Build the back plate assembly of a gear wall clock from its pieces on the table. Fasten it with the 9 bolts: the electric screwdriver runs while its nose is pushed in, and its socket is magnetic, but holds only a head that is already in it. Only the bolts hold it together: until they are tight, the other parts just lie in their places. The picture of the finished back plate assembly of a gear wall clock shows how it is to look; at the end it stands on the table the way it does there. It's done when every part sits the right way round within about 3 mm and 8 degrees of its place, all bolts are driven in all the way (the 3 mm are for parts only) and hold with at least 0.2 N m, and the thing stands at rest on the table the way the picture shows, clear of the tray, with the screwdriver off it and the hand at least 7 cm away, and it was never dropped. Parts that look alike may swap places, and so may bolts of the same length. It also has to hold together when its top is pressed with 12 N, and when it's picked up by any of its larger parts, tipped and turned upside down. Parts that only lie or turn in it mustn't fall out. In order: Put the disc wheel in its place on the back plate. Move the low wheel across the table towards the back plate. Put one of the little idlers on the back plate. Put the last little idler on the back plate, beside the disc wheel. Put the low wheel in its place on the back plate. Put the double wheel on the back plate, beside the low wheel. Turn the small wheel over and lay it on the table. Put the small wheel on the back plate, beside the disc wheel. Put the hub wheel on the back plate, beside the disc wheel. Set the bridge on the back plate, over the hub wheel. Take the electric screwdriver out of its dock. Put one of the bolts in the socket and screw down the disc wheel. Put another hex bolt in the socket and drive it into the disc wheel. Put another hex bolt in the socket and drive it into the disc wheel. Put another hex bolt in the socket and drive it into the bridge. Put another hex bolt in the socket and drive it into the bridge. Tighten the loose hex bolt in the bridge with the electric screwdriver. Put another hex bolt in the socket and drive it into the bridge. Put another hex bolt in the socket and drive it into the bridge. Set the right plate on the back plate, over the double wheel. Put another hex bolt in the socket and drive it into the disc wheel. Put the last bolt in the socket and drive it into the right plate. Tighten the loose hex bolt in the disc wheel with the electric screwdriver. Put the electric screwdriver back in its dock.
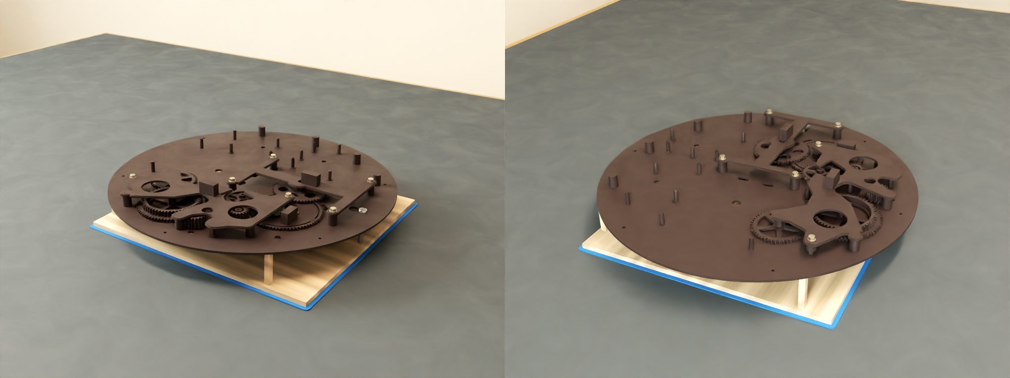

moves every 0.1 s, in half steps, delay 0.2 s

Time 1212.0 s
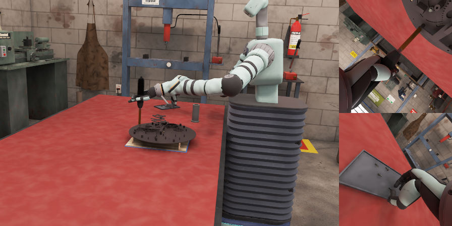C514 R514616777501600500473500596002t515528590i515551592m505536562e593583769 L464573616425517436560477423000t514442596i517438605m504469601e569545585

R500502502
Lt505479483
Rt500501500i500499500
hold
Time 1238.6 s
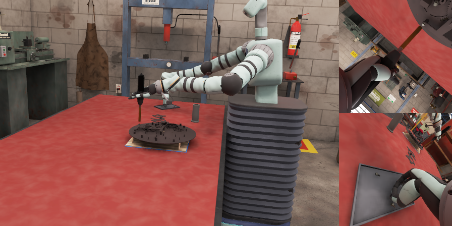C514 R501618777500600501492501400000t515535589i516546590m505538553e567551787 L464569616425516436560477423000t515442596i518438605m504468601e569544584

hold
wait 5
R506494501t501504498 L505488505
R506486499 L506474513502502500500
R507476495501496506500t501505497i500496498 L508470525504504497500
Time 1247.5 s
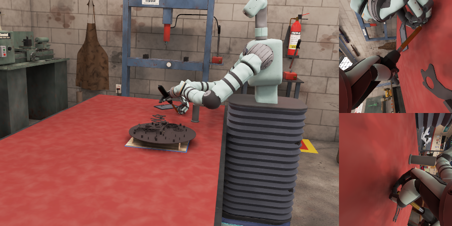C514 R521617736438575478545511411000t515535589i516546591m505538553e601578796 L494598721426567512501519402000t514441595i517438605m504469601e557570627

hold
hold
Lt503480484
hold
hold
Lt504479483
Li500508499
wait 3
Rt501508495i501493496
Rt501512493i502490494
Ri502489493
Rt502513492
hold
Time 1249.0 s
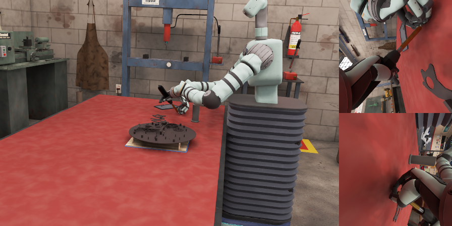C514 R521617736438575478545511411000t515535590i516546591m505538553e601578796 L494598721426567512501519402000t515442596i517438605m504469601e557570627

hold
hold
hold
hold
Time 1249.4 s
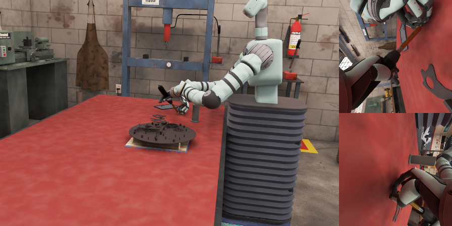C514 R521617736438575478545510411000t516535590i517546591m505538553e601578796 L494598721426567512501519402000t515442596i517438605m504469601e557570627

hold
L504496501
L504498501
L504500501
L504500501
L506500501
L506500501
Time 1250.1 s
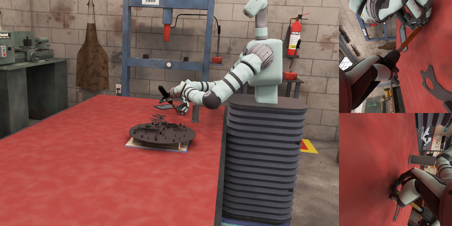C514 R521617736438575478545511411000t516535590i517546591m505538553e601578796 L495599722426567512501519402000t515442596i517438605m504469601e557570628

L507502503
L507502503
L507502503
L509502505
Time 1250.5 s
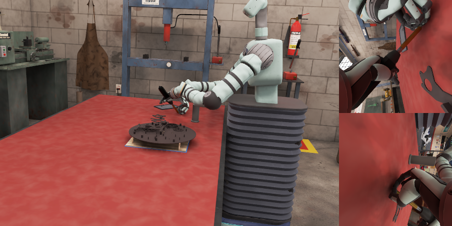C514 R521617736438575478545510411000t516535590i517546591m505538553e601578796 L495599722427567512501519402000t515442596i517438605m504469601e558571628

L509502505
L509504505
L509504505
L509502505
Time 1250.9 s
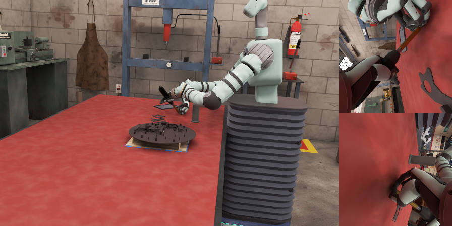C514 R521617736438575478545511411000t516535589i517546591m505538553e601578796 L496600723427567512501519402000t515442596i517438605m504469601e558571629

L507500505
R498498498i501489494 L507500505
hold
L507498503t504479482
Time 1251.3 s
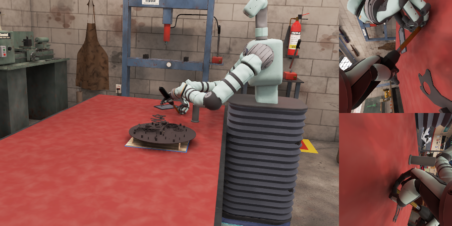C514 R522617736438575478545511411000t516535590i517545590m505538553e601578796 L496600723427567512501519402000t514442596i517438605m504469601e558572629

L507498503
L507498503
Li499509499
Lt503480483
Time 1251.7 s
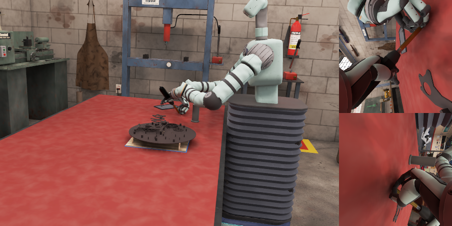C514 R522617736438575478545511411000t516536590i516545590m505538553e601578796 L497600723427567512501519402000t515441595i517438605m504469601e558572629

hold
hold
hold
hold
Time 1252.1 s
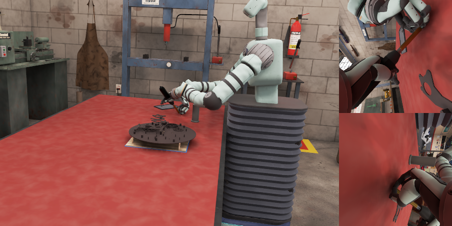C514 R521617736438575478545511411000t516536590i516545591m505538553e601578796 L497600723427567512501519402000t514441595i517438606m504469601e558572629

Lt504480484
hold
Rt501507496i501494497
Rt500501500i500499500 L504498499t504479483
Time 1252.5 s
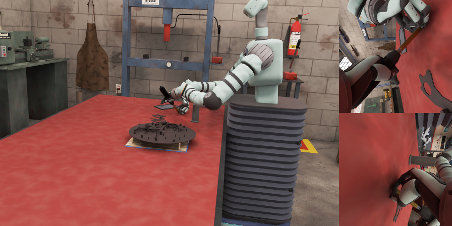C514 R522617736438575478545511411000t516536590i516545591m505538553e601578796 L497600723427567512501519402000t514442596i517438606m504469601e558572629

Rt500499500i500501500 L502496500
Rt500498500i500502500
Rt500497500i500502500 L502498500
Ri500503500
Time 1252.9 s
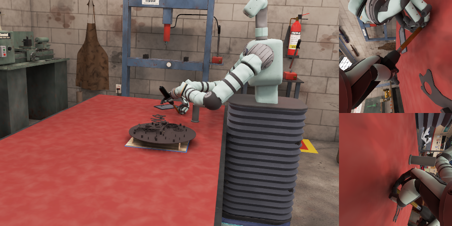C514 R521617736438575478545511411000t516534590i516546590m505538553e601578796 L496600723427567512501519402000t514442596i517438606m504469601e558571629

Rt499498500i499503501 L500494498
Rt500499500i499504501 L495488495
L490482491
Ri500501500 L488476488
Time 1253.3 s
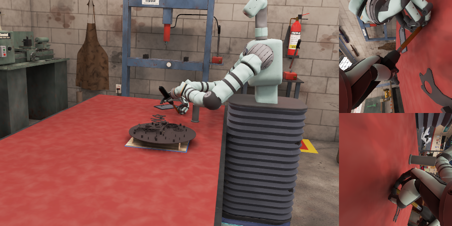C514 R521617736438575478545511411000t516532590i516549590m505538553e601578796 L495599723427567512501519402000t514442596i517438606m504469601e558571628

L488474488
Rt500499500i500499500 L488476488
Rm500499503 L488478490
R502498500t499498501i500500501m500499505 L490482489
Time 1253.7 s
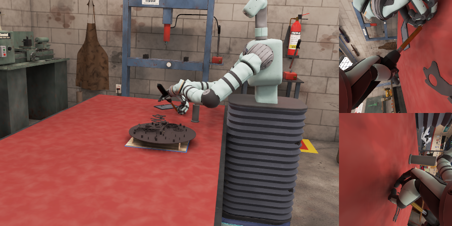C514 R521617736438575478545511411000t516532590i516550590m505538553e601578796 L492595720426567512501519402000t514442596i517438606m504469601e555568626

Rm500498506 L495488493
Rm500500505 L499492496
Ri499501501m500500503 L502494498
Lm500504498
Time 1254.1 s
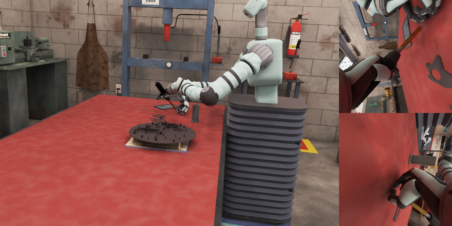C514 R521617736438575478545511411000t515530590i516549591m505536559e601578796 L490593719426567512501519402000t514442596i517438606m504469601e554566625

hold
hold
Lt504479483i500509498
hold
hold
Li500508499
Ri500501501 Lm501505497
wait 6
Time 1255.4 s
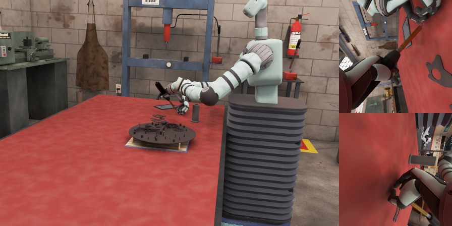C514 R521617736438575478545510411001t515530591i515549591m506536560e601578796 L490593719426567512501519402000t514442596i517438605m504469601e554566625

Lm501505496
hold
Lm501505497
Lm500504498
hold
hold
hold
hold
hold
hold
Ri499502501
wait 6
Lm501504498
Ri500501501
hold
hold
hold
hold
Lm501505497
hold
hold
L499488494
L494476487
R502486498500504500500t500497500i499505501m500500501 L495466470498496500500
R501470496499514496500i499506501m500500502 L498460454494492503500
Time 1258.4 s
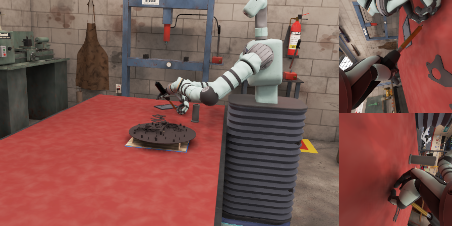C514 R521617736438575478545510411001t515530591i515550592m506536560e601578796 L490591718426566512501519402000t514442596i517438605m504468601e553564624

R500458498498526490500t500497500i500503500 L500458437489490508500
R500458502497538484500i500500499 L497456421486486511500
R500464510499546482500i500498499 L497454411486484511500
R499472520499548482500 L501450409484482511500
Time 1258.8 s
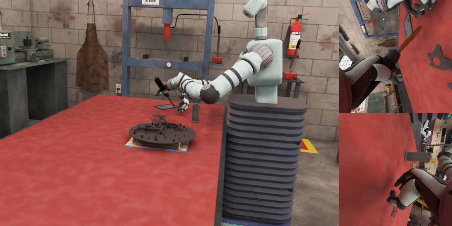C514 R521611736440579486532508405006t515527591i515554592m506536562e601577798 L489583706423564504506513401000t514442596i517438605m504468601e554561614

R496482527497548482500 L507454408484482511500
R493490534497548482500 L513464407484482511500
R492494536497548480500e503504493 L513472405482482511500
R493496534497550480500 L512478403482482511500
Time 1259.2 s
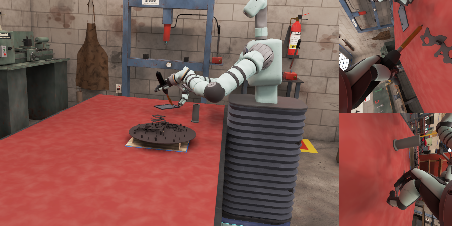C514 R520607741450586505496504400006t515526591i515553592m506536562e602576800 L489574685418556487518503402000t514442596i517438605m504468601e559556601

R495496533497548482500 L512484403484480511500
R495496533499548482500 L510486403484480511500
R496496535499548482500 L510484403482482513500
R492492536497548482500 L513482405482482513500e541466453
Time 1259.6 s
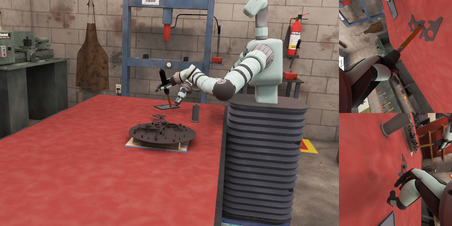C514 R519607750468593519461505408006t515526591i515553592m506536562e602577799 L491570664417546470531493405000t514442596i517438605m504468601e568550589

R492492536495548485500 L513484409484480511500
R496496537494550489500 L512484415484480511500
R496496537491550495500 L513486419484482511500
R496496537491550497500e510514486 L513488419484482511500
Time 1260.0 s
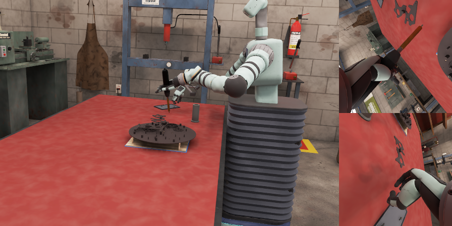C514 R517606758489596524431509429006t515526591i515553592m506536562e601577798 L493566643418534453544485412000t514442596i517438605m504468601e577543579

R496496537491550497500 L512490423484482511500
R496498537489550498500 L509492430486484511500
R496496539490550500500 L505492434489488508500
R494494539492550499500 L502494439493492505500
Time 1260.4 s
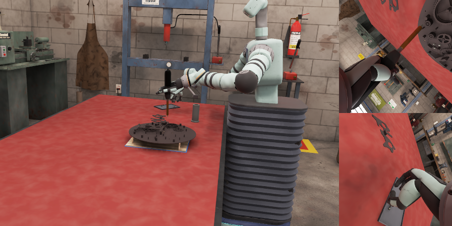C514 R517606766500598518409508460006t515526591i515553592m506536562e603579795 L496564625422521441556479420000t514442596i517438605m504468601e585538573

R494496539491550497500 L500502449e516472489
R496502537489552498500 L498512464
R498510535489552498500 L498516478500498500500
R497516531492550499500 L501516492
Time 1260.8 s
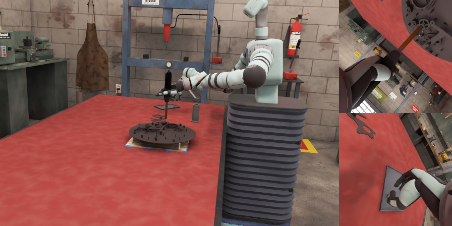C514 R515606774507599509400508497006t515526591i515553592m506536562e603581792 L495565613424515436560478423000t514442596i517438605m504468601e590532570

R498522523494544499500 L502512500
R500524512494534499500
R503518504496522499500 Lt503480484
hold
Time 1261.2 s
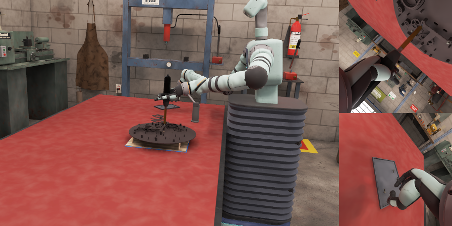C514 R514611779510599498406510532006t515526591i515553592m506536562e603584786 L495569610425515436561478424000t515442596i517438605m504468601e590534571

hold
hold
R502498502
hold
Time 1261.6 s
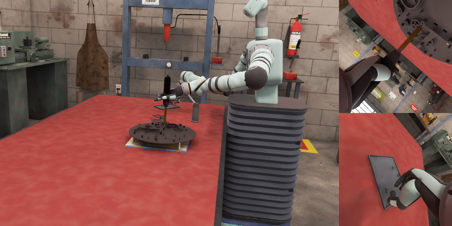C514 R514613779510599497408511538006t515526591i515553592m506536562e603584785 L495569610425515436561478424000t514442596i517438605m504468601e590534571

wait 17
Lt504480484
hold
hold
hold
hold
hold
hold
hold
hold
hold
hold
hold
hold
hold
hold
Lt503480484
hold
hold
hold
hold
hold
hold
hold
hold
hold
hold
hold
hold
hold
hold
hold
Li500509499
hold
hold
hold
hold
hold
hold
hold
hold
hold
hold
hold
L502496502
L501500504
L499502506
L499502504
L501500504
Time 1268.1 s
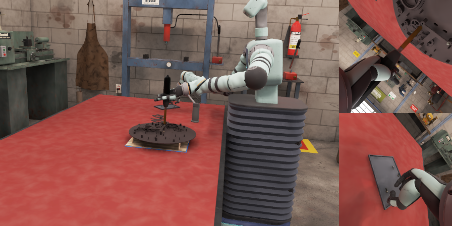C514 R514612779510599497408511538006t515526591i515553592m506536562e603584785 L495570611425515436561478424000t514442596i517438606m504468601e590536571

L503498504
hold
L502500502
L502500502
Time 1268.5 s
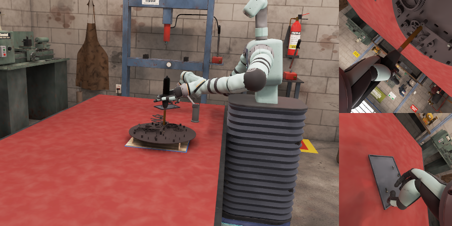C514 R515612779510599497408511538006t515526591i515553592m506536562e603584785 L494570611425515436561478424000t514442596i517438606m504468601e590536571

L502502502
Lt504480484
L502504502
hold
hold
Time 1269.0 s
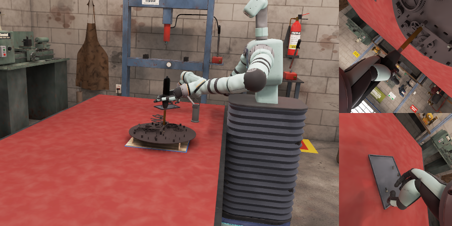C514 R515613779510599497408511538006t515526591i515553592m506536562e603584785 L494571611425515436561478424000t514442596i517438606m504468601e590537572

L502502500500500500500
hold
hold
hold
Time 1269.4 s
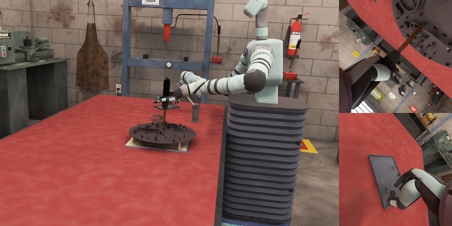C514 R514613779510599497408511538006t515526591i515553592m506536562e603584785 L494572611425516436561478424000t514442596i517438606m504468601e590537572

hold
hold
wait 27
Re498492512
R500496500e494474548
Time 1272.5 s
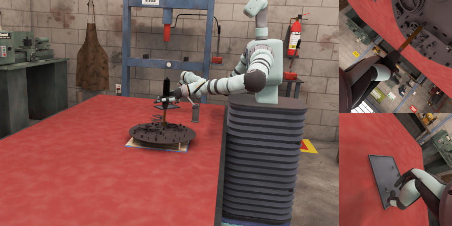C514 R515612779510599497408511538006t515526591i515553592m506536562e603584785 L494572611425516436561478424000t514442596i517438606m504468601e590537572

Re488456575
Re485446580
R502498502e482438576
Re477432569
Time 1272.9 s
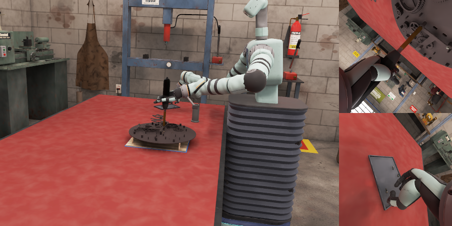C514 R514612779510599497408510538006t515526591i515553592m506536562e601576799 L494572611425516436561478424000t514442596i517438606m504468601e590537572

R502496502498500500500e473426559
Re472426549 Lt504480485
Re479448530
Lt504480484
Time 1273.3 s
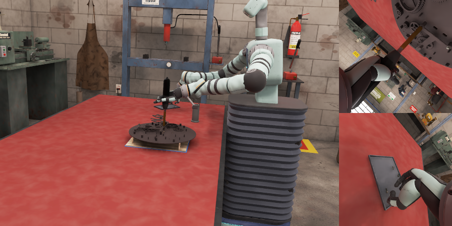C514 R514613779509600497408510538006t515526591i515553592m506536562e595561812 L494572611425516436561478424000t514442596i517438606m504468601e590537572

R502496502
hold
hold
hold
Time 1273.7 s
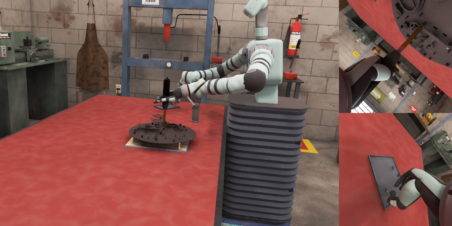C514 R514612779510599497408510538006t515526591i515553592m506536562e594558813 L494572611425516436561478424000t515442596i517438606m504468601e590537572

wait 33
L502500502
L502502502
L502504500
L502506500
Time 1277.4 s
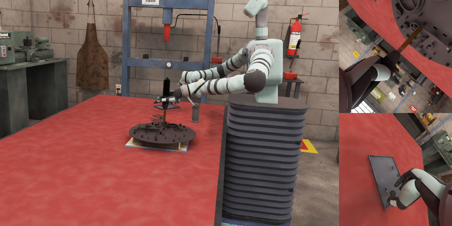C514 R514612779510599497408510538006t515526591i515553592m506536562e594558813 L494572612425516436561478424000t515442596i517438606m504468601e590538572

hold
L502504500
hold
hold
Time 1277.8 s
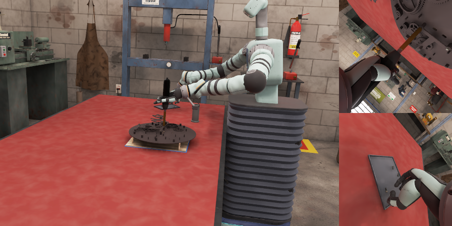C514 R514612779510599497408510538006t515526591i515553592m506536562e594558813 L494573612425516436561478424000t515442596i517438606m504468601e590538572

hold
Le507520505
L502504500
hold
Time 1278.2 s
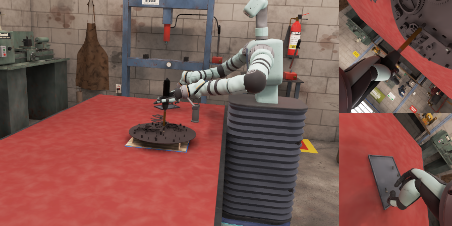C514 R514612779510599497408510538006t515526591i515553592m506536562e594558813 L494573612425516436560478423000t514442596i517438606m504468601e590539572

R502500498500504500500
R503506493500510500500
R505510491500514502500
R502514489500514502500
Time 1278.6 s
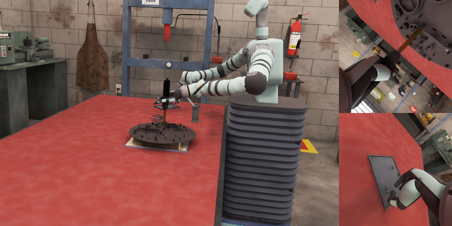C514 R515613779510599496409510541006t515526591i515553592m506536562e594559812 L494573612425516436560478423000t514442596i517438606m504468601e591540572

R502514489500510500500 L504504499
R503512495500506500500
R502508500
R502504500
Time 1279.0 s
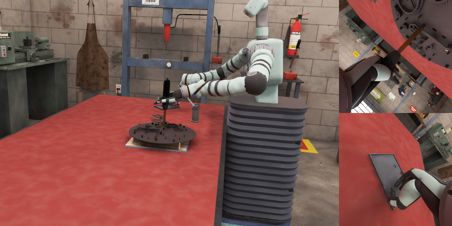C514 R515617777509600495413510548006t515526591i515553592m506536562e594562809 L494573612425516436560478423000t514442596i517438606m504468601e591540572

Rt500501500i500499500 L502504500
R502500500t500502499i500497499
R502502498t500504498i501495498m500500498
Rt500506498i501494498m500500497
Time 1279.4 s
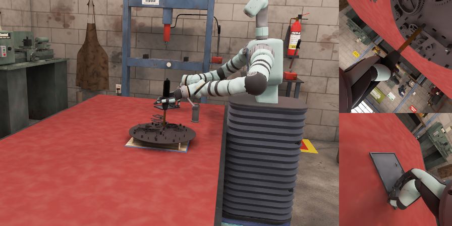C514 R515618777509600495413510548005t515527590i515552591m506536562e594562809 L494573612425516436561478423000t514442596i517438606m504468601e591540572

R500502500 L502504500
Ri500497499m500500497
Rt500503499i500498499
Ri500498500m500500497
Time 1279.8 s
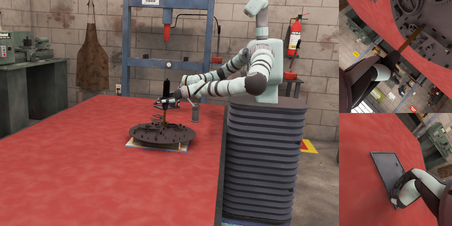C514 R515618777509600495413510548000t515532588i516546589m506536559e594562809 L494573612425516436561478423000t514442596i517438606m504468601e591541572

Rt500503499i500498500
Ri500497500m500500497
R502500500
Rt501503499i501496499m500500498
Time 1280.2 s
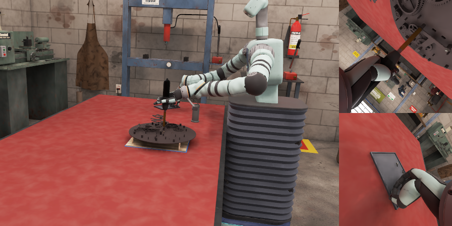C514 R515618777508600495413510548000t515533588i516545589m506537556e594562809 L494573612425516436561478423000t514442596i517438606m504468601e591541572

Rm500501498 L502504500
Rt501504499
R502500498
hold
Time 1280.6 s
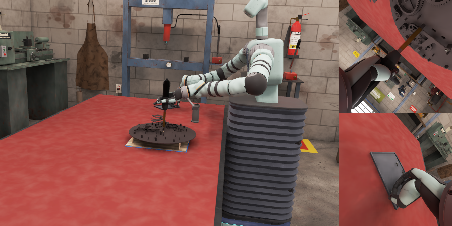C514 R515618777508600495413510548000t515533589i517545590m506537553e594562809 L494573612425516436561478424000t514442596i517438606m504468601e591541572

L502504500
hold
Ri500496498
L504504501
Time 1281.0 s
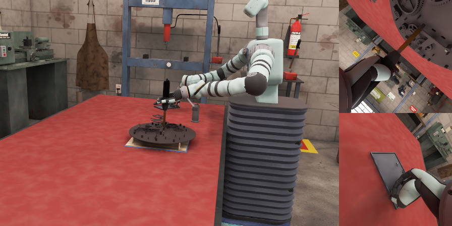C514 R515618777508600495413510548000t515533589i517545590m506538553e594563809 L494574612425516436561478424000t515442596i517438606m504468601e591541573

hold
L502504500
hold
hold
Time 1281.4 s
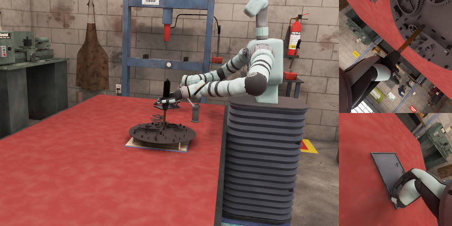C514 R515618776508600495413510548000t515533589i516545590m506537553e594563809 L494574612425516436561478423000t514442596i517438606m504468601e591541573

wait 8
Rt500504498
hold
L502502500
L502492500
L502480500
L502476500
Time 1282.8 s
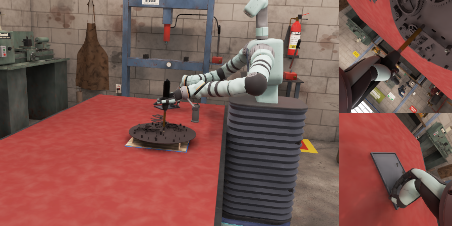C514 R515618776508600495413510548000t515533589i516545590m506537553e594563809 L494573612425516436560478423000t514442596i517438606m504468601e591540572

L502472502i500509498
L503482504
hold
Li499508499
